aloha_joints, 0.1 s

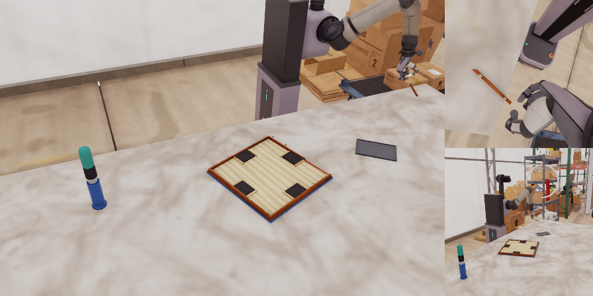R joints 138 24 11 110 -58 -35 -109, 485 -231 41, 60 -37 -71, -61 36 -71, 10, tips 14 23 90, 14 56 91, 5 36 62, -8 34 55. Torso joints 665. Base. Camera -943 -1497 914, 27 74 -61, 94 -35 0
[2.414, 0.427, 0.195, 1.912, -1.008, -0.612, -1.901, 0.13, 0.014, 0.023, 0.090, 0.014, 0.056, 0.091, 0.005, 0.036, 0.062, -0.008, 0.034, 0.055, 0.665, 0.000, 0.000, 0.000]

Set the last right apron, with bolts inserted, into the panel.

[2.267, 0.604, 0.377, 1.609, -0.726, -1.025, -2.236, 0.13, 0.015, 0.023, 0.091, 0.014, 0.056, 0.091, 0.005, 0.036, 0.063, -0.008, 0.034, 0.055, 0.665, 0.000, 0.000, 0.000]
